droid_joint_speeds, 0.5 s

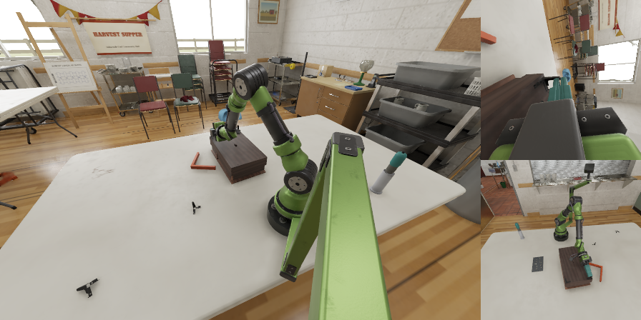R joints 5 33 -24 118 18 -43 -66, 497 -275 140, 77 -54 -35, 26 -25 93, 3. Camera 16 421 561, 33 -73 -60, -91 -41 0

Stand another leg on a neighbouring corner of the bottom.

[0.00, 0.01, 0.00, 0.00, 0.01, -0.03, 0.01, 0.81]
